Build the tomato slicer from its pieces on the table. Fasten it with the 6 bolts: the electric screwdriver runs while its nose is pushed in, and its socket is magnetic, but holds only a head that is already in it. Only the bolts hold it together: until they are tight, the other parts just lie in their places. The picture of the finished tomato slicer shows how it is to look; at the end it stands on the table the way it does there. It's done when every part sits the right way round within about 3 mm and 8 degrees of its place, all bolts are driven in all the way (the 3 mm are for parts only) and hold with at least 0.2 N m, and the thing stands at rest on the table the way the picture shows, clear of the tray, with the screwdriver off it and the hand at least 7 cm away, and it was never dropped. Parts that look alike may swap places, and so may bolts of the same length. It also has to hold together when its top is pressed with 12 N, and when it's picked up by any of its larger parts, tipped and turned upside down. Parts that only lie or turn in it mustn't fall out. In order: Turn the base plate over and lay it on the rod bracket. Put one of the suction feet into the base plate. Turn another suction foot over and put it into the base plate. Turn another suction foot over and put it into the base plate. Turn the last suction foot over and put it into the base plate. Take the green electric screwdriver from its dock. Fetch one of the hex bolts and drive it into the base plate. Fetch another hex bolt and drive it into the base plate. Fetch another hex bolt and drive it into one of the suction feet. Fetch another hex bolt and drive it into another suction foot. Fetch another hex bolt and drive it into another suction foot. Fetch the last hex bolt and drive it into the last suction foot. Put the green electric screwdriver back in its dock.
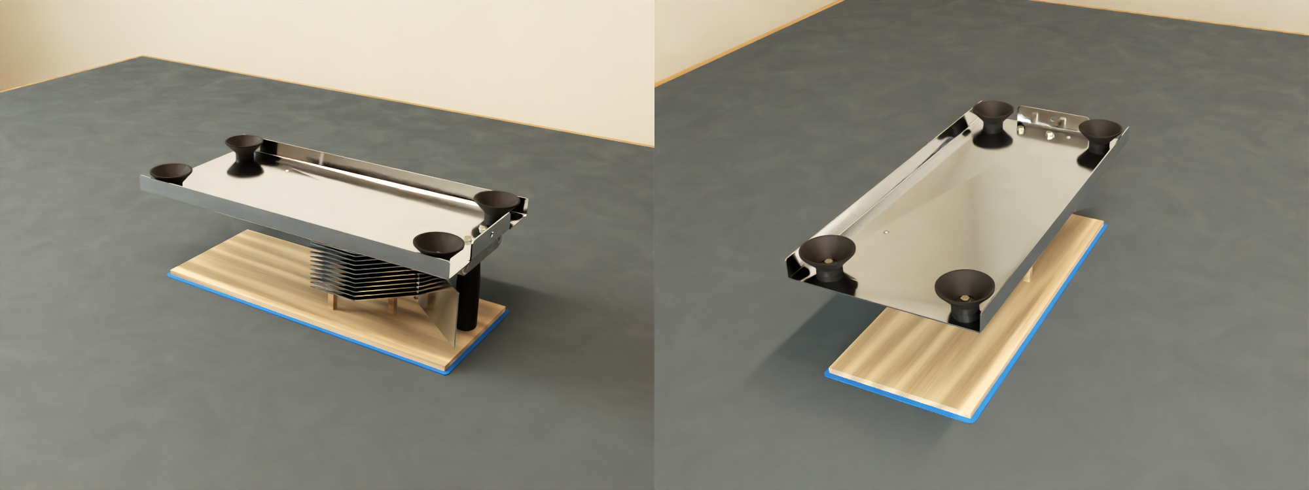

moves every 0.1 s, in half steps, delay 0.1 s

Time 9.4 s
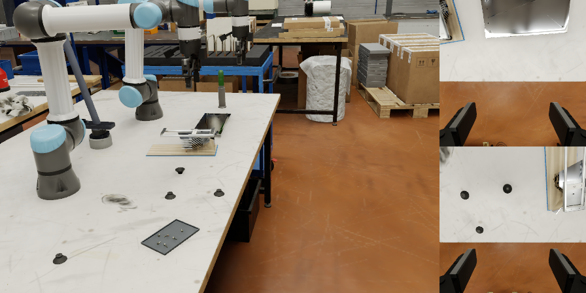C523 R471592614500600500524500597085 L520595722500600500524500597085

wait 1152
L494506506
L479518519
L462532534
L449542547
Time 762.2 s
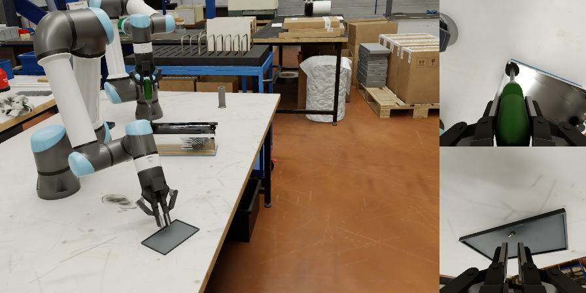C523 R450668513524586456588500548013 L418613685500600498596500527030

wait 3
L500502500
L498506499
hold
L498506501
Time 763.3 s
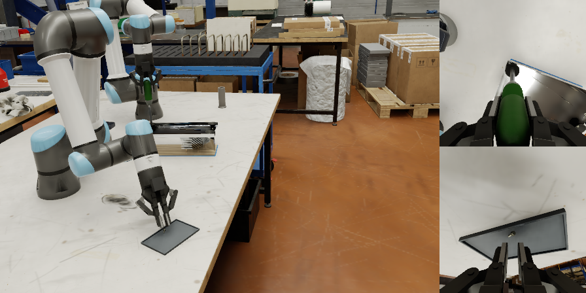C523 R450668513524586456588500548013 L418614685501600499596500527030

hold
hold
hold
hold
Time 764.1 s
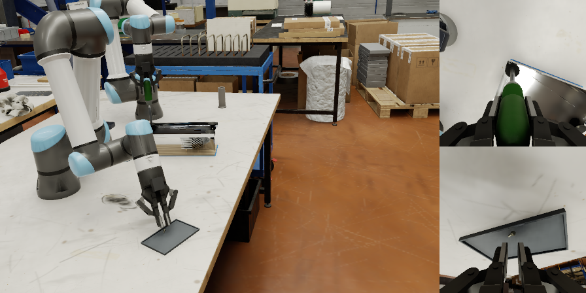C523 R450668513524586456588500548013 L418614685501600499596500527030

hold
hold
L500508500
R500506500
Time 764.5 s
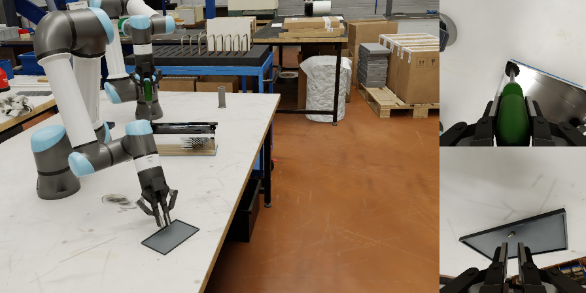C523 R450668513524586456588500548013 L418614685501600499596500527030

R500514500
R500516500
R500512500 L501508502
R500508500
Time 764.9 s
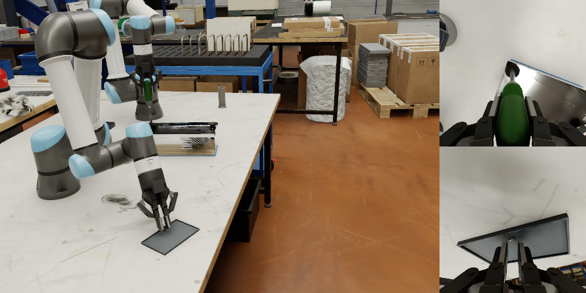C523 R450671513524586456588500548013 L418615685501600499596500527030

R500506500
hold
R500502500 L500508500
R500502500
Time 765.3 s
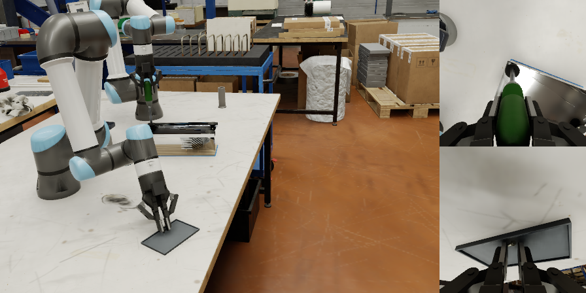C523 R450672513524586456588500548013 L418615685500600499596500527030

L500508500
hold
L500508500
hold
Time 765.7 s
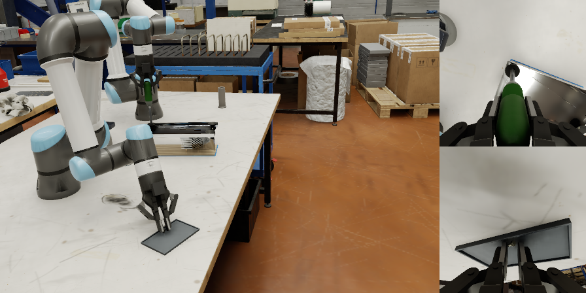C523 R450672513524586456588500548013 L418615685500600499596500527030

R499502498
R499504498 L500508500
hold
hold
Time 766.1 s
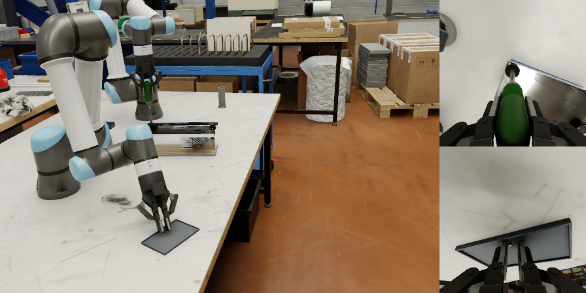C523 R450672513524586456588500548013 L418615685500600499596500527030

hold
hold
L500508500
hold
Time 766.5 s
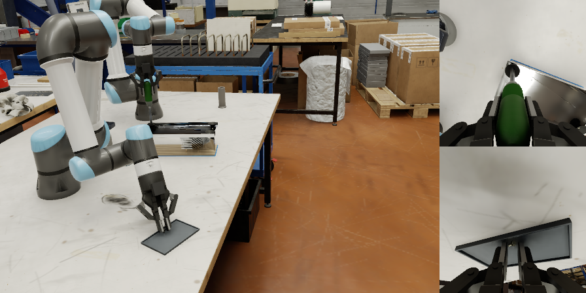C523 R450672513524586456588500548013 L418615685501600499596500527030

R502502499
R502500499
hold
hold
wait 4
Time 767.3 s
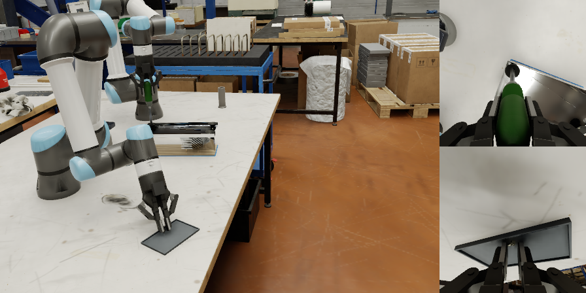C523 R451672513524586456588500548013 L418615685501600499596500527030

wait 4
R498500501
R497500503
hold
hold
R500502500
hold
hold
hold
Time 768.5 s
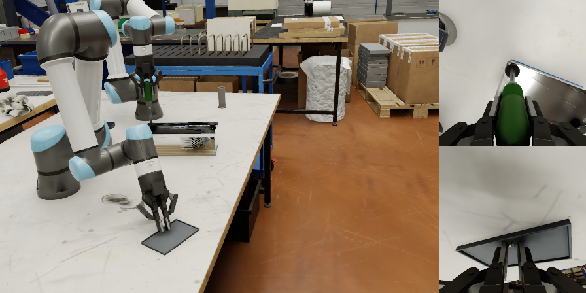C523 R450672514524586455588500548013 L418615685501600499596500527030

R500502500500500500494
hold
hold
hold
R500502500500500500497
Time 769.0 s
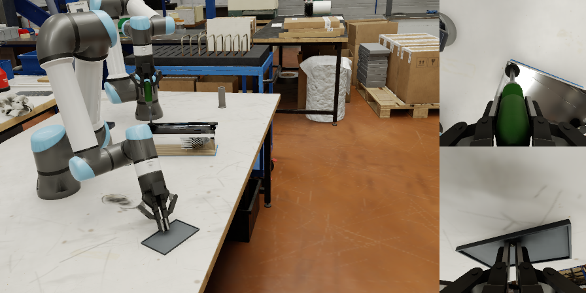C523 R450672514524586455588500548006 L418615685501600499596500527030

hold
hold
hold
R502500499
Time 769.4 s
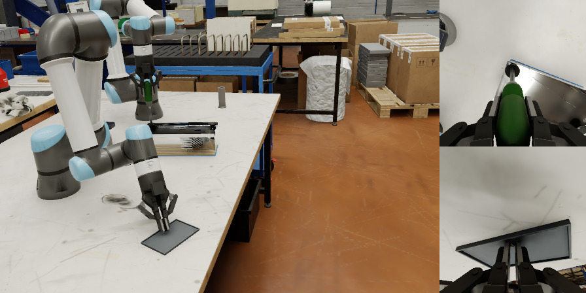C523 R450672514524586455588500548006 L418615685501600499596500527030

R508492498
R513486494
R511496495
R507510496
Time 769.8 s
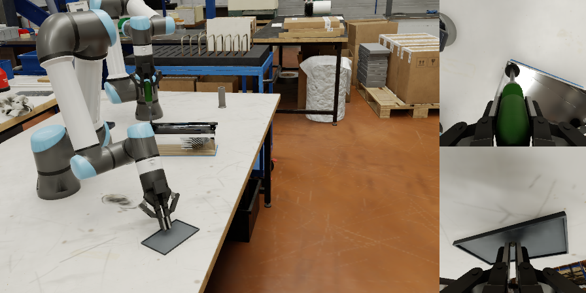C523 R452671513524586456588500548006 L418615685501600499596500527030

R506510498
hold
R500500500
hold
R500500500500500500507
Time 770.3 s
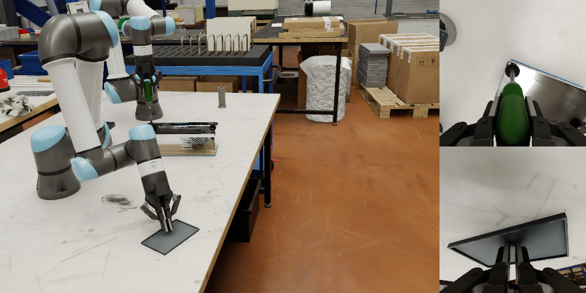C523 R453672513524586455588500548006 L418615685501600499596500527030

hold
hold
hold
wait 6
R500496500502502501500
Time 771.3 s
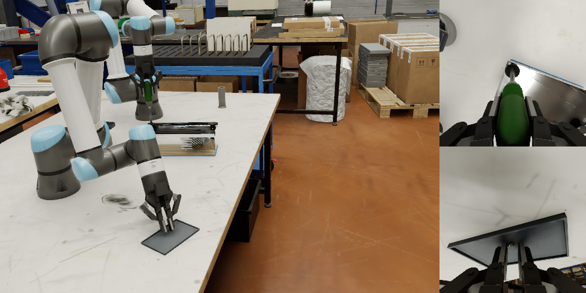C523 R453672513524586455588500548013 L418615685501600499596500527030

R499488498509508501500
R499484496516514504503
R499490496521520506500
R499496496523524506495
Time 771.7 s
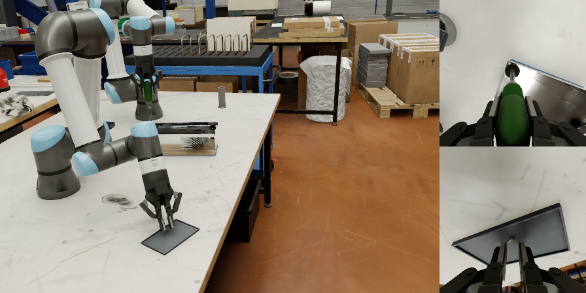C523 R453670512517591463592498539016 L418615685501600499596500527030

R498500494525526505500
R500500494527526506500
R501500496527526506500
R499500498527526506500
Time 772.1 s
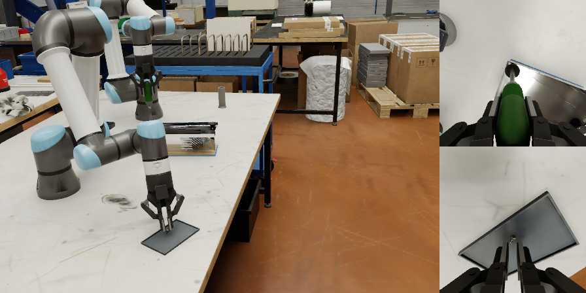C523 R453670511508597478598497519010 L418615685501600499596500527030

R499500496525526507500
R499500496525524505503
R499500496523522506503
R499500496518516505503
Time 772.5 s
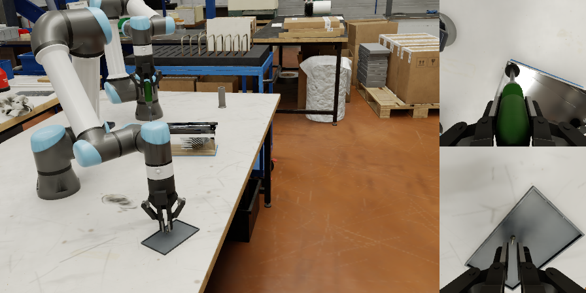C523 R452670510501600495600499500013 L418615685501600499596500527030

R499498498509508501496
hold
hold
hold
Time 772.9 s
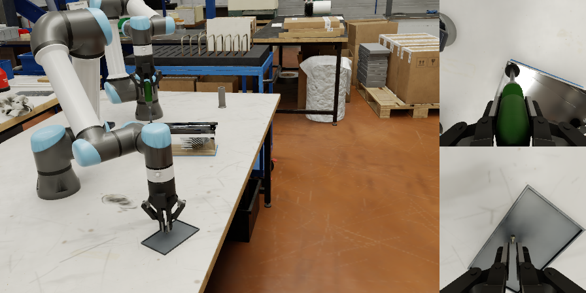C523 R452670510500600499600500496008 L418615684501600499596500527030

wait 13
R501504498500502500500
R500510494500506500500
R498512494500506500500
R499510498
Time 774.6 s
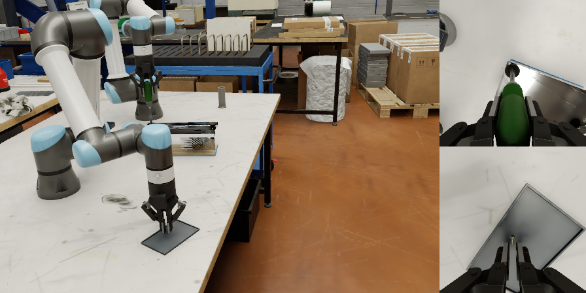C523 R452671509500600499600500494008 L418615684501600499596500527030

R500508500
R500508500
R500506500
hold
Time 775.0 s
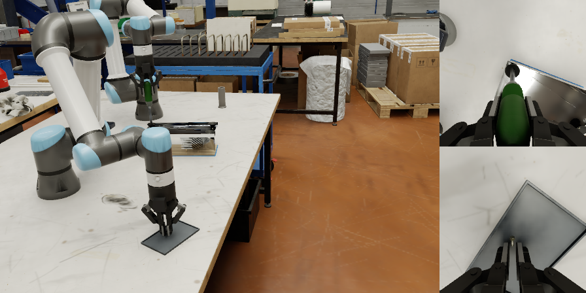C523 R452673509500600499600500493008 L418615685501600499596500527030

R501502502
hold
hold
hold
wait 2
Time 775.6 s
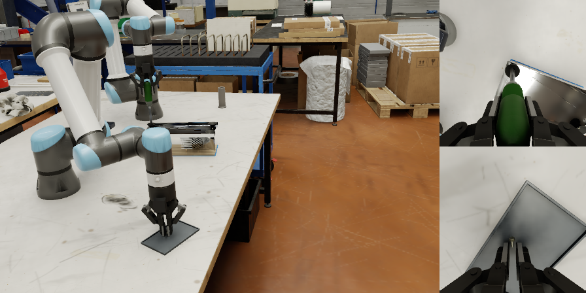C523 R452673509500600499600500493008 L418615685501600499596500527030

R500500500
hold
R498502501
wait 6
R501500502
hold
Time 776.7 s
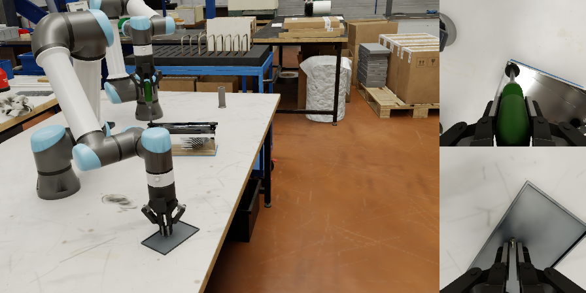C523 R452673509500600499600500493008 L418615685501600499596500527030

R502500499
hold
R500502500
hold
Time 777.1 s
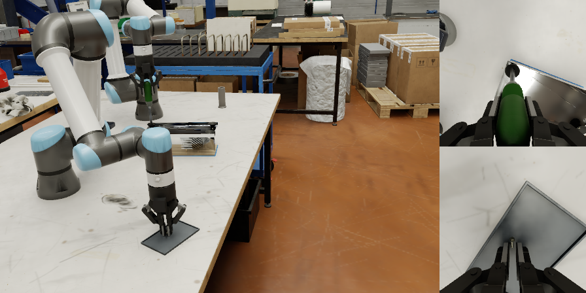C523 R452673509500600499600500493008 L418615685501600499596500527030

hold
hold
R500500500
R500498500
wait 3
R500502500
hold
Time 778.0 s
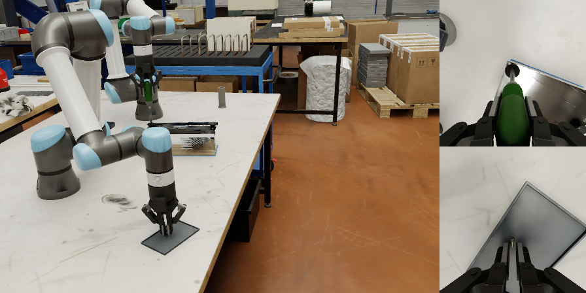C523 R452673509500600499600500493008 L418615685501600499596500527030

hold
hold
R500500500500500500492
hold
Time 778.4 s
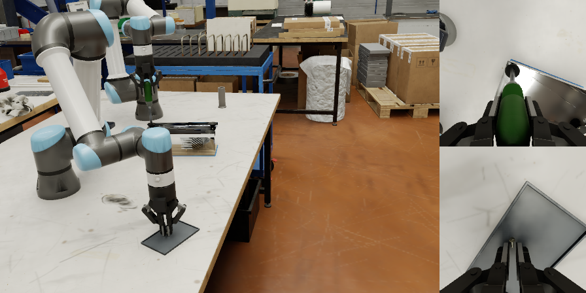C523 R452673509500600499600500493002 L418615685501600499596500527030

hold
hold
hold
hold
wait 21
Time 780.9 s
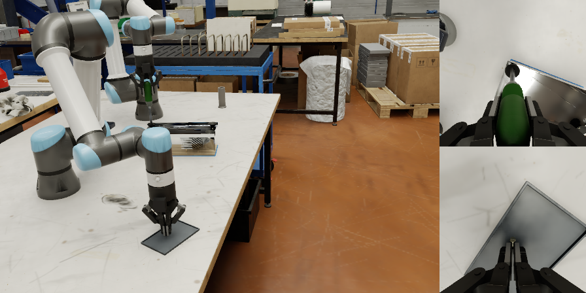C523 R452673509500600499600500493002 L418615685501600499596500527030

hold
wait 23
R499490504502500499500 L501494502
R500476513504500501500 L500474500
R500468527508500500500 L500456500
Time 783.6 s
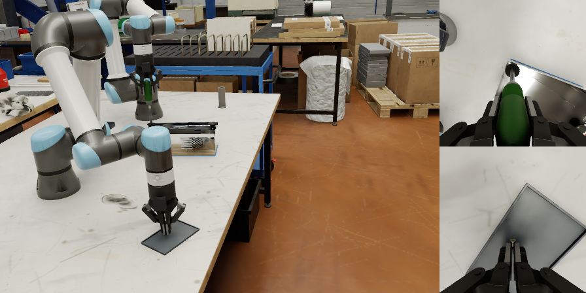C523 R452670511500600501600500493002 L418613685501600499596500527030

R498474542515498500500 L500442500
R498482555521498500500 L511438480494496502500
R497486566525498501500 L525442451484492503500
R497488574527498500500 L539450428476488505500
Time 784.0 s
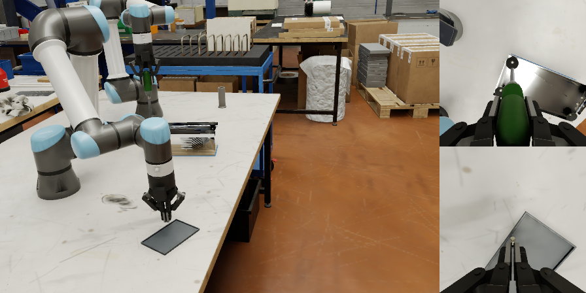C523 R452666522500599514600501495002 L420601680500600493595502530030

R498488576527496500500 L545462415470488505500
R498492576527496500500 L546482411468486505500
R499494578529498500500 L547500408466484506500
R496494576529498499500 L548514412466486504500
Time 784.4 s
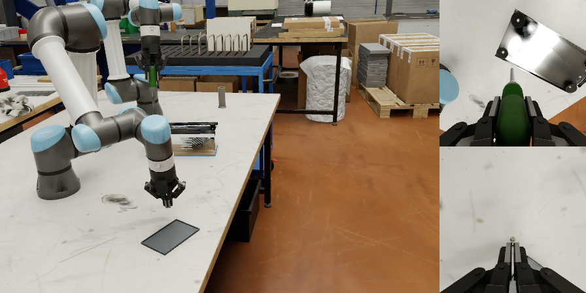C523 R451664539500594533600501497002 L430596661498596472591514538030

R496494575529498498500 L549520414466486504500
R497494574527498498500 L548526416466486504500
R499492578529498499500 L548536416468486505500
R497492578529498500500 L545546420468486505500
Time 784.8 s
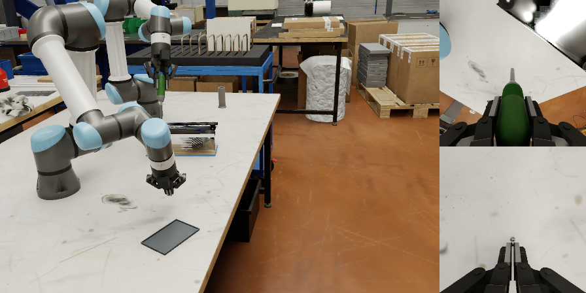C523 R451662555500586551600501499002 L441602642498587451586526543030

R497492578529498499500 L540556425470488505500
R498492576527496500500 L535564431472488504500
R500490567523496499500 L535568435474488504500
R499490559518498499500 L531568443478490503500
